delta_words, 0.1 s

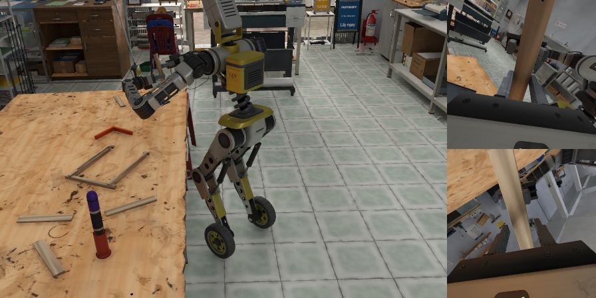R -351 651 2188, -70 -1 -71, 67 -35 -66, 52. L -355 698 2159, 70 0 71, 67 -34 -66, 33. Base. Camera 1664, -1 47 88, 100 2 0

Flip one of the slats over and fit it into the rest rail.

R left 5 down 1 near 4 tipaway 0 L right 0 close 32 B500500500
